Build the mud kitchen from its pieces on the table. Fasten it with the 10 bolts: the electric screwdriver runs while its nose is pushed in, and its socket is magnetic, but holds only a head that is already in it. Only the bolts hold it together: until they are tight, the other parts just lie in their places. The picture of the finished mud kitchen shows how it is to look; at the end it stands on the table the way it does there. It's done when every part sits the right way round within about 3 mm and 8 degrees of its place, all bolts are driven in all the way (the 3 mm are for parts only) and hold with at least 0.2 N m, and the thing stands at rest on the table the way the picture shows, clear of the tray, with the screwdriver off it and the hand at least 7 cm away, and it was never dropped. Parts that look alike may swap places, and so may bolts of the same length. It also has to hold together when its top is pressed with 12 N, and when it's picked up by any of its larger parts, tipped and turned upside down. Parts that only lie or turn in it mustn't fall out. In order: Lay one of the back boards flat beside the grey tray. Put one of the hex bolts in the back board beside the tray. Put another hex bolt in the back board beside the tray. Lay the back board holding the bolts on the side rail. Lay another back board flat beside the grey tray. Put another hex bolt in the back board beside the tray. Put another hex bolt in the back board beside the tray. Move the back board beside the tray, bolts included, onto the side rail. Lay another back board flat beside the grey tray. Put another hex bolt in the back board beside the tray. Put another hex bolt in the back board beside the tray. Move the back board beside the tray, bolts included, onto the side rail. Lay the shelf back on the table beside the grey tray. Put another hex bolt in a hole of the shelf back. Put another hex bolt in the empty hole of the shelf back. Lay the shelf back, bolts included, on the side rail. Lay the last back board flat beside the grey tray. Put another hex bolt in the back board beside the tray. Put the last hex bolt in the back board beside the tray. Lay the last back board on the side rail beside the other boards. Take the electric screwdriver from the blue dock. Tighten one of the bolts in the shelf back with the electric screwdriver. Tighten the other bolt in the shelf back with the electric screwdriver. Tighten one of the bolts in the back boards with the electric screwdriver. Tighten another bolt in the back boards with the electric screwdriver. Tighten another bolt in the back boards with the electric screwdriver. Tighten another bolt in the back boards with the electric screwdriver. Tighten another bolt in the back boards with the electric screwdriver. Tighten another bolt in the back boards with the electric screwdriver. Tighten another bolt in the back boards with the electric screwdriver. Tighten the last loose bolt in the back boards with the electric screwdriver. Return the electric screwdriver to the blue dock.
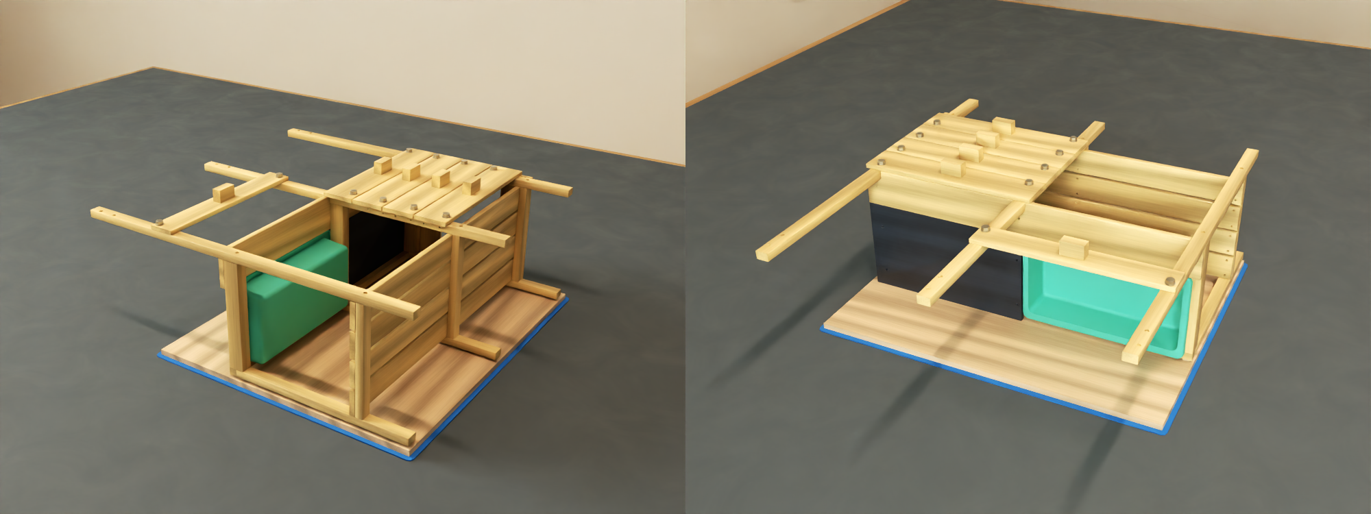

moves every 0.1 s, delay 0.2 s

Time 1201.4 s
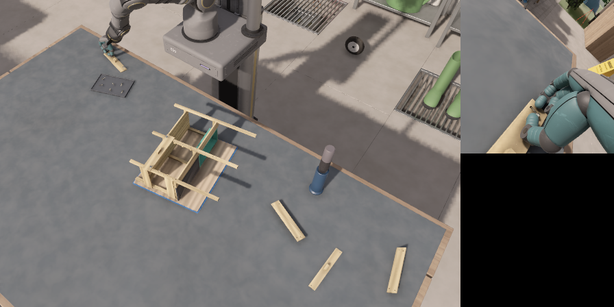C553 R372783589493600493425500566004t515527590i515551591m505536563e425677537

R500502500
hold
Ri499501501
hold
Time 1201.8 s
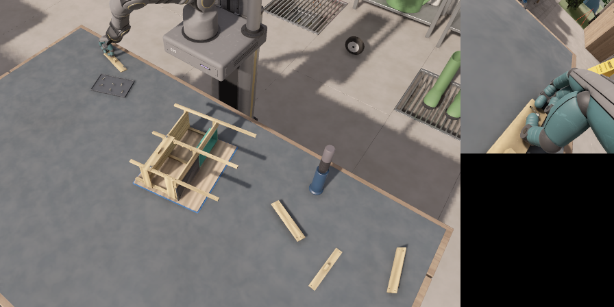C553 R372783589493600493425500566004t515527590i515551591m505536563e425677537

hold
Rt500498501
hold
Rt500501500i500499500
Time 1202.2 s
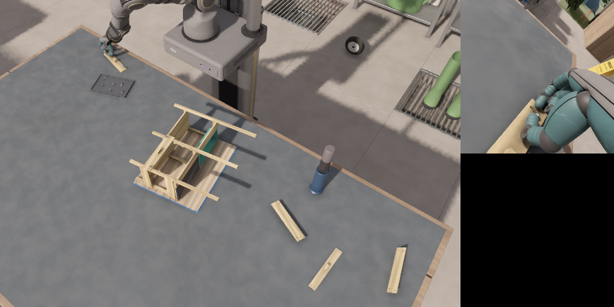C553 R372783589493600493425500566004t515527590i515551591m505536563e425677537

Rt500503499i500497499m500500498
Rt501506498i501495498m500500497
Ri501495498
R499501499i501496499m500500497
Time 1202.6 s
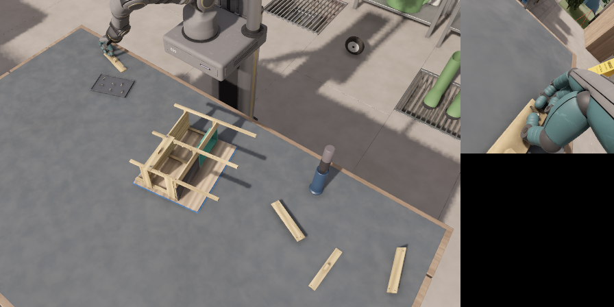C553 R372783589493600493425500566002t515529589i515550591m505536562e425677537

Rt500502500m500500497
Rt500502500i500498500
Rm500500498
R500500500
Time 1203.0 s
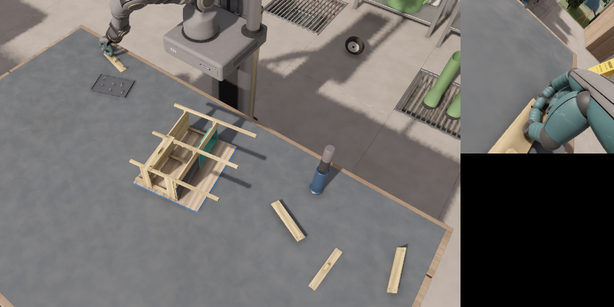C553 R372783589494600493425500566000t515533588i516546589m505536558e425677537

R500500501t500499501i500502501m500500502
Rt499496502i499504502m500500502
R500499500i499504502
Rt499495502i499504502m500500502
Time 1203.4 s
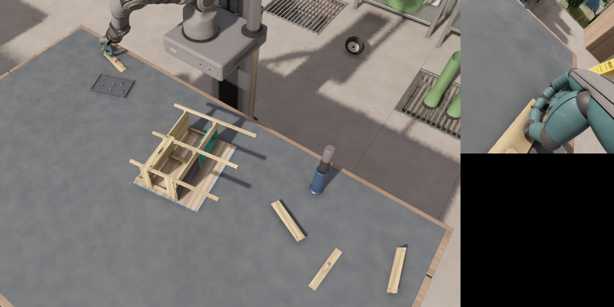C553 R372783589494600493425500566000t515533589i516546590m505536558e425677537

R501500501i499504502
Rt500497502m500500502
R501501502t500497501m500500502
Rt500499501m500500502
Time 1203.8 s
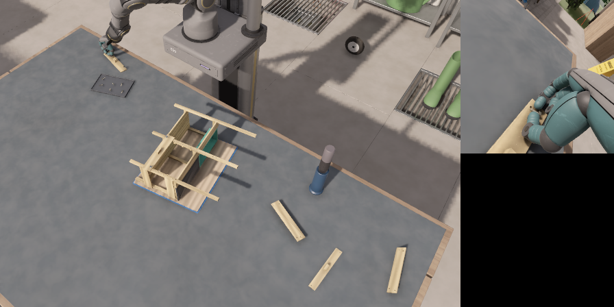C553 R372783589493600493425500566001t514529590i515550591m505536560e425677537

Rt500501500i500499500
Rt500504499i500497499m500501500
Rt500507497i501494497m500500497
hold
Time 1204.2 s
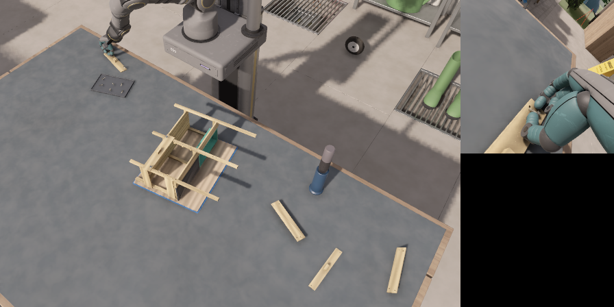C553 R372783590493600493425500566002t515529590i515550592m505536562e425677537

Rm500500497
Rt500503499i500497499m500500497
R500500500
Rm500500497
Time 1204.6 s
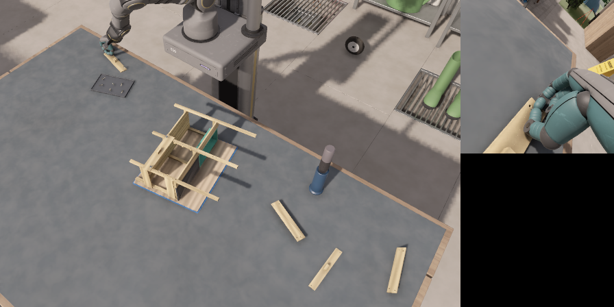C553 R372783590494600493425500566000t515534588i516546590m505536559e425677537

Rt501503499
Ri501496499m500500498
Rm500501498
hold
Rt500504498
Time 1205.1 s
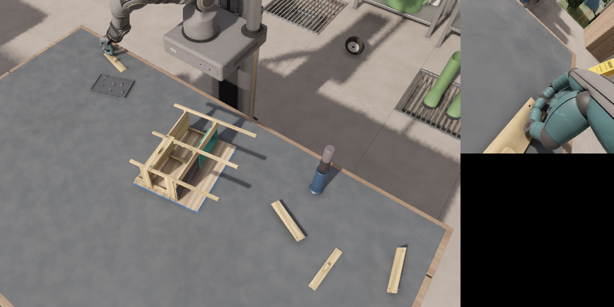C553 R372783590494600493425500566000t515534589i516546590m506536555e425677537

Rm500501499
R500499500t500503499i500497499
R500496500i500498499
R500493500t500502500
R499491500
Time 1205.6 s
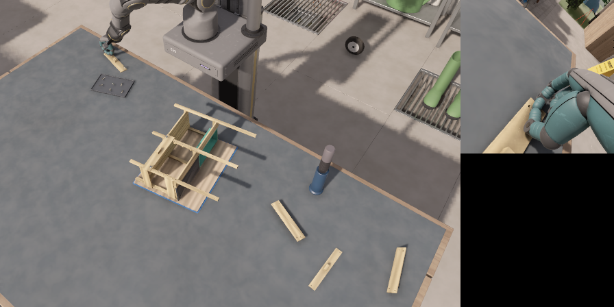C553 R372783590494600493425500566000t515534589i516545591m505538553e425677537

R499492500m500499501
hold
Ri500498499
Rm500500501
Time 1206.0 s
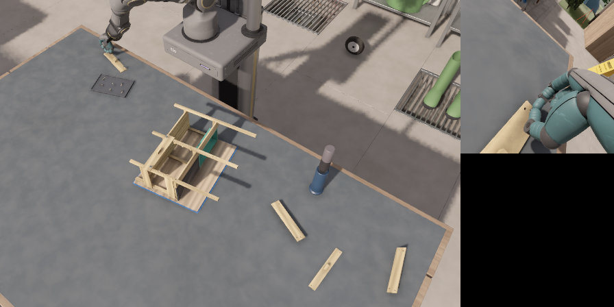C553 R372781590494600493425500566000t515534590i516545591m505538553e426674538

hold
Rm500500501
Rm500500501
hold
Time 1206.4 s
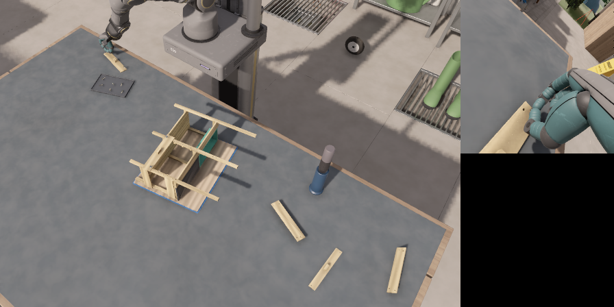C553 R372780590494600493425500566000t515534590i516546591m506537555e426674538

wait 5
R499499499500499500500
R499499499499496499500
R498498499498492498500e496495509
R496497499497487497500
R495496499496483496500
R494495499495482496500
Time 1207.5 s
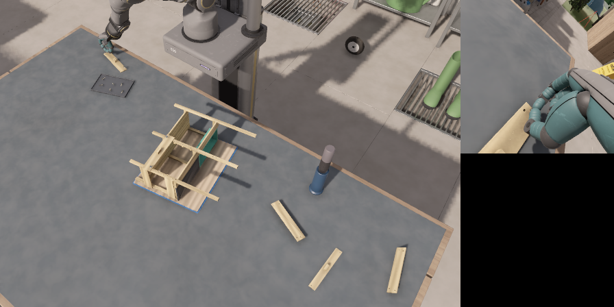C553 R372780590495600492422501563000t515534590i516546591m506537555e425673539

R494495500495481496500
R494496499496481496500
R495497498497480496500e494494524
R495498497497480495500
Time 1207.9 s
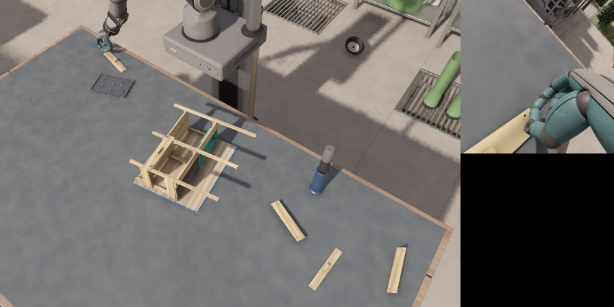C553 R370778589502599487411508544000t515534590i516546591m506537555e422668549

R494498498497480496500
R494499498497480496500
R495500498498480496500e494506510
R495500497499480497500
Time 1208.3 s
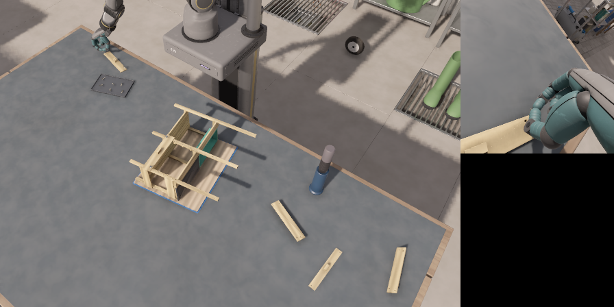C553 R368777589512598485403514520000t515534590i516546591m506537555e420666557

R495499497499480498500
R495498498499480498500
R495498498499480498500
R494499497500480499500
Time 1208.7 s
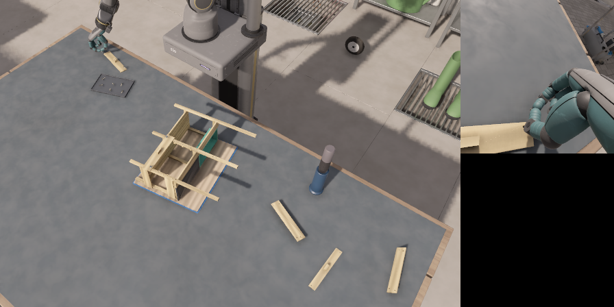C553 R366777588518597487402518497000t515535590i516546591m506537555e418668560

R494500497500480500500
R495500497500481501500
R496500497499481502500
R496500497499481503500
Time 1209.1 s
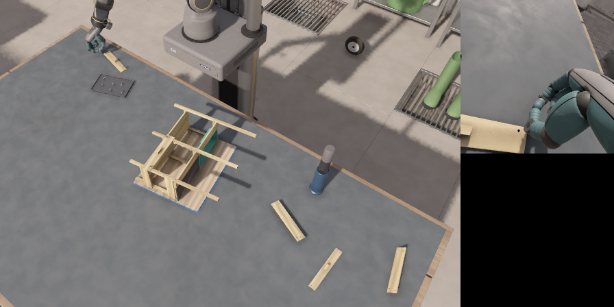C553 R364777587523597492407520469000t515535590i516546591m506537555e416671563

R496500497499480503500
R495501497499481503500
R495502497498481504500
R495503497498481504500
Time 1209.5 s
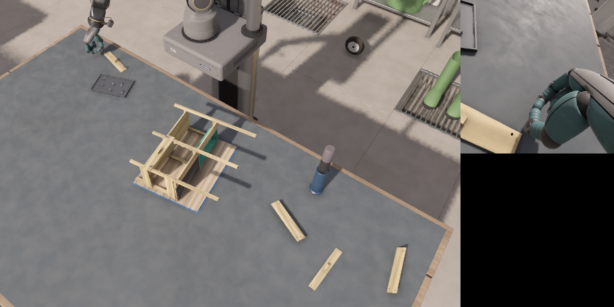C553 R362777586522598497417517447000t515535590i516546591m506537555e414673565

R496503497498481505500
R497503497497481505500
R497503498496481505500
R497503498496481505500
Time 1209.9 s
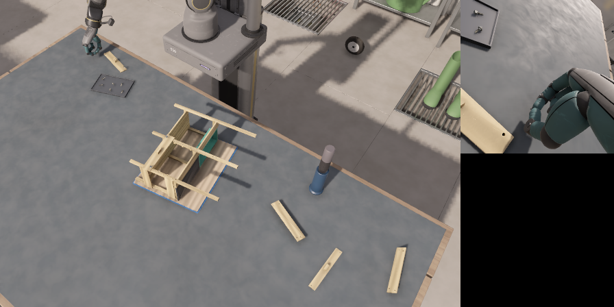C553 R360778586517599500432512428000t515535590i516546591m506537555e412677568

R496504497496482505500
R496505497496483504500
R496506498497487503500
R498507498498492502500
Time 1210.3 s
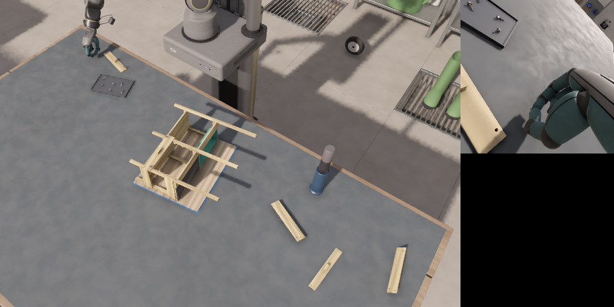C553 R359779585512599498448505415000t515535590i516546591m506537555e410681572

R500507499499496501500
R500506499
R500505500
R500504500
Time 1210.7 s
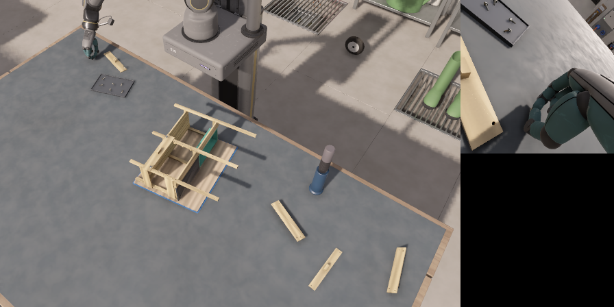C553 R358782584508600496462500408000t515535590i516546591m506537555e409685574

hold
hold
hold
hold
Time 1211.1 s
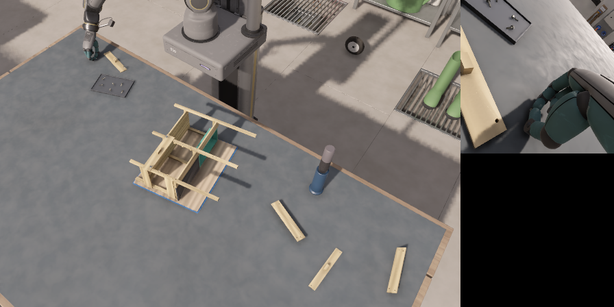C553 R358784584509600496462500407000t515535590i516546591m506537555e409687575

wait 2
Rt500501500
Rt500501500i500499500
Rt500499500i500501500
Rt500498500i500502500
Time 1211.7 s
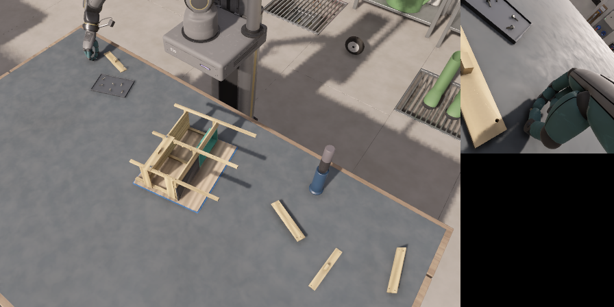C553 R358784584508600496462500407000t515535590i516545591m506537555e409687575

Rt500497500i500503500
Rt500496500m500500502
Ri499502500m500499504
Rt500497501m500500505
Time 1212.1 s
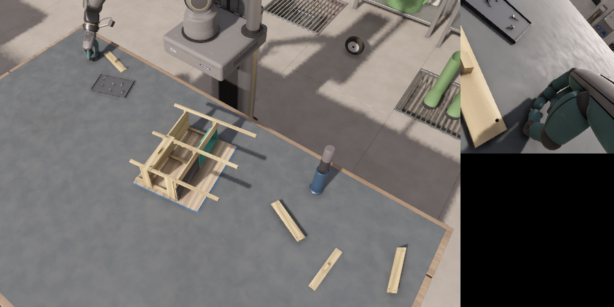C553 R358784584508600496462500407000t515533590i516548591m506537555e409687575

R499500500i500501501m500500505
R497500500m500499503
R496500501m500500502
R498500500
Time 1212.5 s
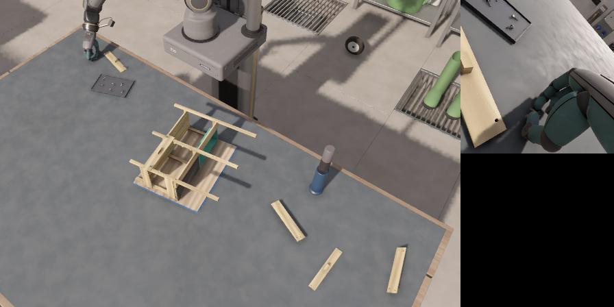C553 R358784584508600496462500407001t515529590i515550592m506537561e409687575

hold
R500501500
R499502501i499501500
hold
hold
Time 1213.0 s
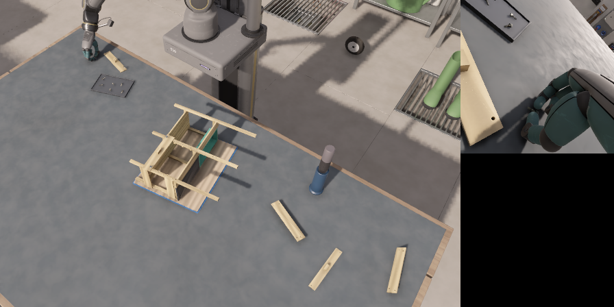C553 R357784584508600496462500407001t515529590i516549592m506537562e409687575

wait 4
Rt499502499i500498499
Rt500504498i501496498m500500497
Rt500506498i501494498
hold
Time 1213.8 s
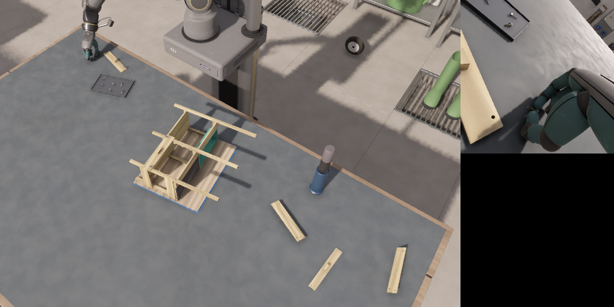C553 R357784584508600496462500407001t515530590i515550591m506537562e409688575

Rm500500497
Rt500503499i500497499
Rt500504499m500500497
Ri501496499m500500497
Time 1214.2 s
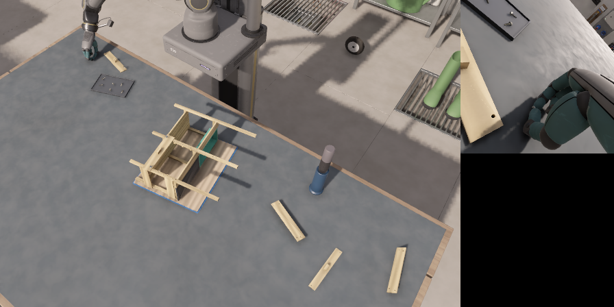C553 R357784585508600496462500407000t515534589i516546590m506537559e409688575

hold
Rm500500498
Rt501504498m500501498
Ri500496498
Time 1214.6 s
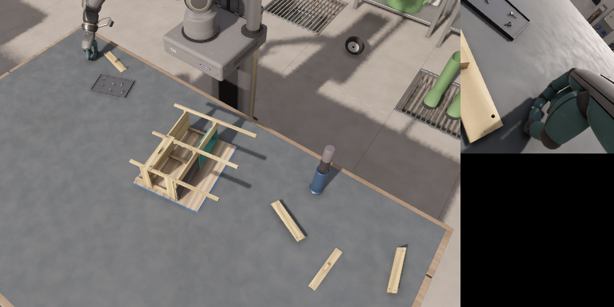C553 R357784585508600496462500407000t515534589i516545590m506537555e409688575

hold
hold
Rt500503499i500497499
R500499500t500502499i500498500m500500501
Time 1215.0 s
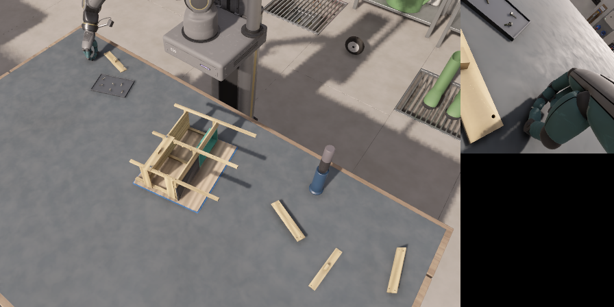C553 R357784584508600496462500407000t515534589i516545590m506538553e409688575

R500497500
R500495500
R501493500500499501500
R502492500499496504500
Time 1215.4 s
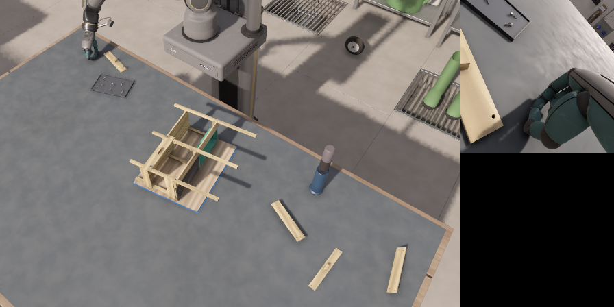C553 R357784585508600496462500407000t515535589i516545591m506538554e409687575

R503492500499492507500t500502499
R505493500499488510500
R506493500499486512500m500500501
R507493501498485514500
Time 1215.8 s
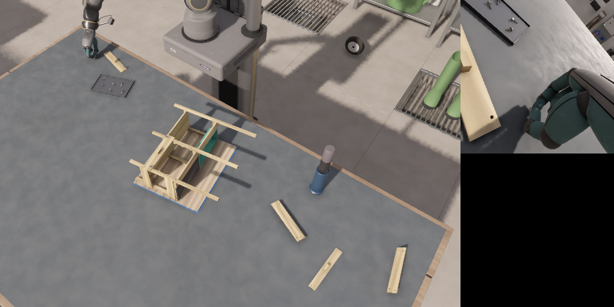C553 R357781585504600496466497406000t515534589i516545591m506538554e409685575

R507493501498485514500
R507493501498484514500
R507494501498484513500
R507494502498484514500m500499501
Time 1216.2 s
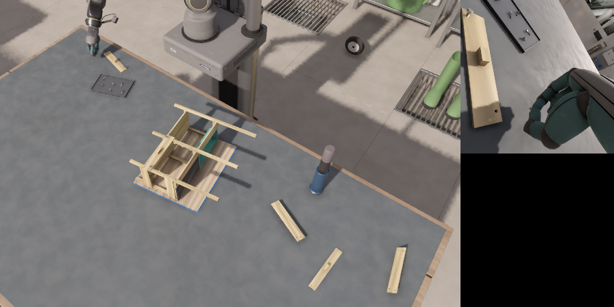C553 R359779585491599493483492402000t515534589i516545591m506538555e410682577

R507494502498485514500
R507493503498485514500
R507493503498485513500
R507493502498484514500
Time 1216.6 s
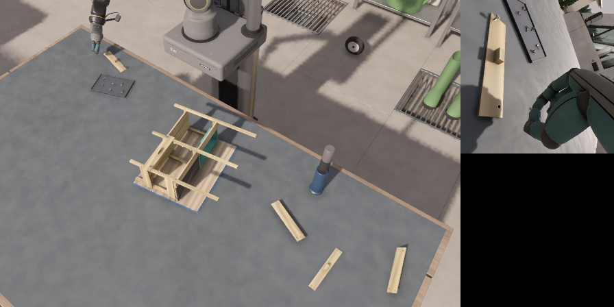C553 R361776586473595486507487401000t515534589i516545591m506537555e411680579

R507493501498484514500
R507494501498484514500
R507494502499484514500
R506494503499485514500
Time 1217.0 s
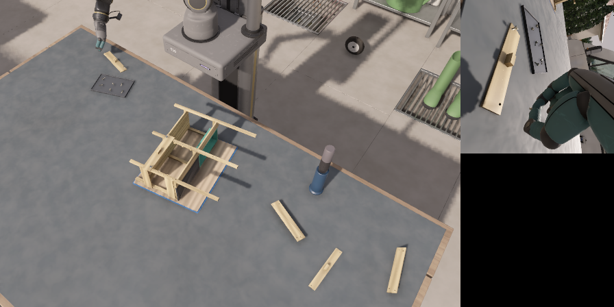C553 R363774586461590478526488404000t515534589i516545591m506537555e411679582

R506493503498485513500
R506493502498485513500
R506493502498485513500
R505495502499488511500
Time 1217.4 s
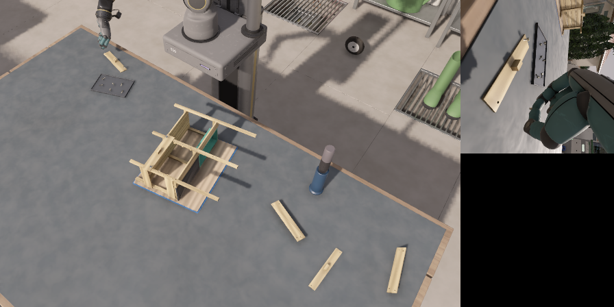C553 R365771587451580466549493413000t515534589i516545591m506537555e412678584

R504497502499491508500
hold
R501499500
hold
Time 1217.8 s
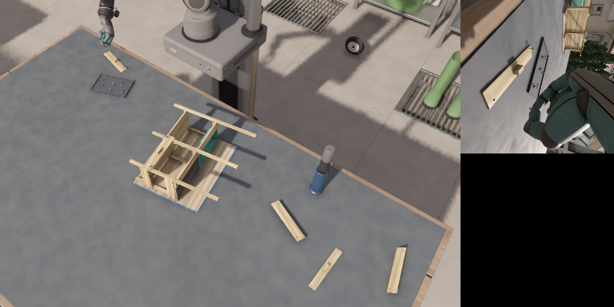C553 R367768587446571456563499422000t515534589i516545591m506537555e412678586

hold
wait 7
R500502500
R500506500
R500511501
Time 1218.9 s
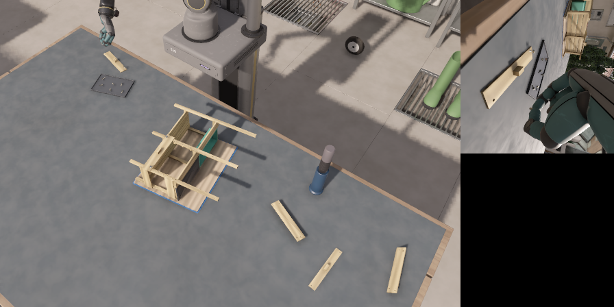C553 R367768588446571455564499423000t515534589i516545591m506537555e412678586

R500517501t501502499
R501521501
R501522501
R501518501
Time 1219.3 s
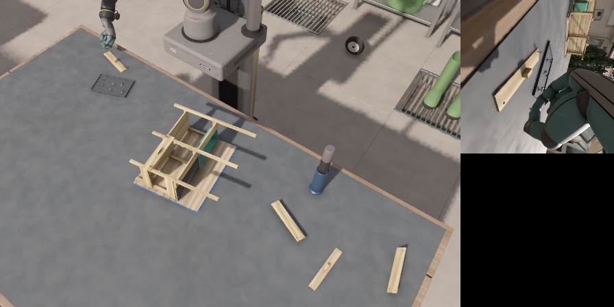C553 R367773588446571454564499423000t515534590i516545591m506537555e411681587

R501513501
R500508500
hold
hold
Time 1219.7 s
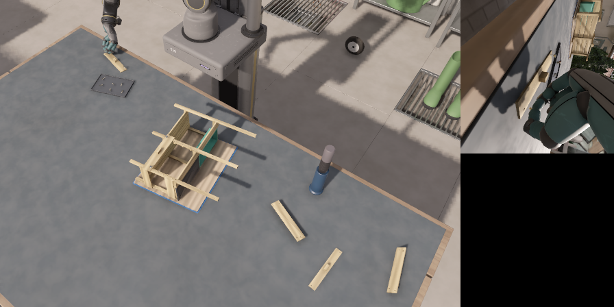C553 R368779589446571455564499423000t515534590i516544591m506537555e410687589

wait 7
R499500499
R498500499
R498501498
R499502498
hold
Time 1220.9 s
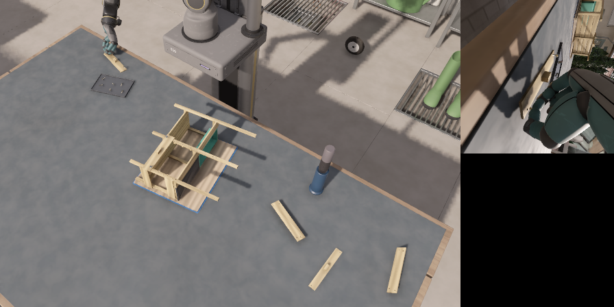C553 R367780588446571455564499423000t515534590i516544591m506537555e410688589

R499501498
hold
R499500498
hold
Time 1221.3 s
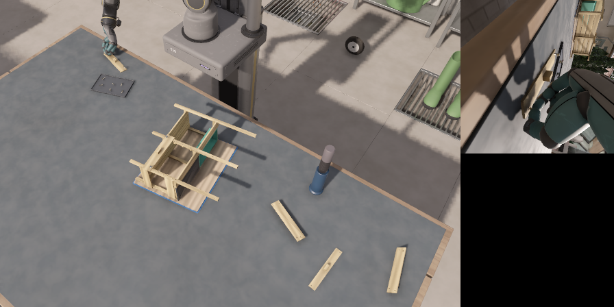C553 R367780588446571455564499423000t515534590i516544591m506537555e410688589

hold
R500500499
hold
R500500500
R500500501
hold
R501500501
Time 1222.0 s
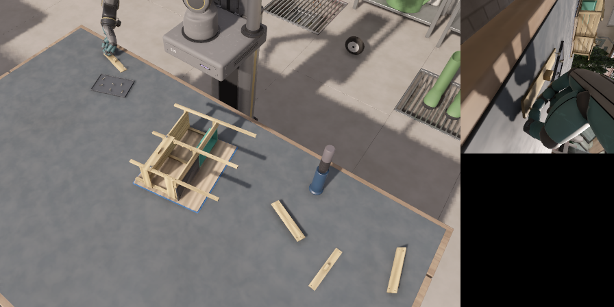C553 R367781588446571455564499423000t515534590i516544591m506537555e410688589

hold
hold
R500500499
R499500498
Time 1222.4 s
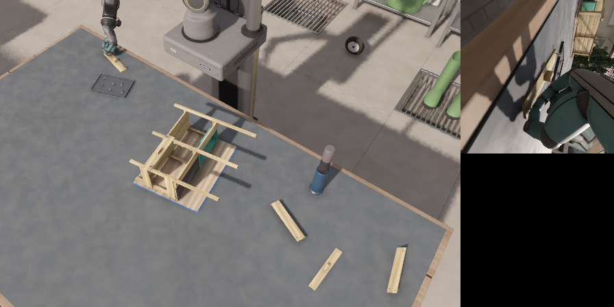C553 R367781588446571455564499423000t515534590i516545591m506537555e410689589

hold
hold
hold
hold
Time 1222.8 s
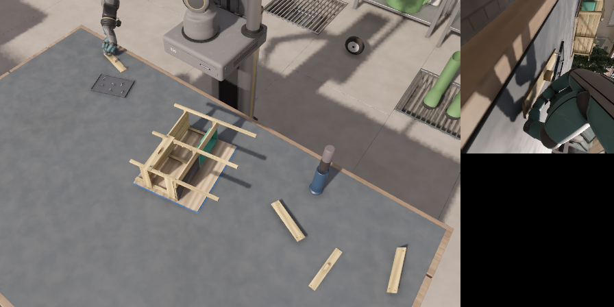C553 R367781588446571455564499423000t515534590i516545591m506537555e410689589

Rt500502499
hold
R500500500499500503500
R500500500495500507500
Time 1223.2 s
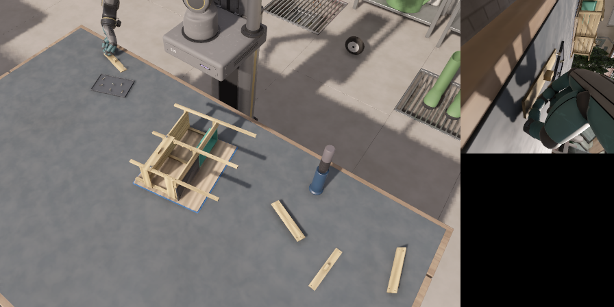C553 R367781588446571455564499423000t515534590i516545591m506537555e410689589

R501501500492500511500
R502501500490500513500
R502501500490500513500
R501501500489500513500
